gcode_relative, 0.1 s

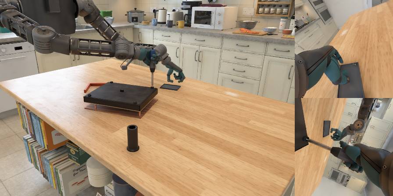R 675 251 211, 85 41 -32, -44 90 -3, 0, tips 65 96 78, 21 32 75, 5 29 62, -11 31 64. L 607 474 31, 9 -11 -99, -79 -61 0, 16, tips 18 -25 107, 17 -69 108, 6 -43 74, -10 -40 66. Base. Camera 1432 -708 521, -62 69 -38, 75 67 -1

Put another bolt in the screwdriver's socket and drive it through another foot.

G4 P0
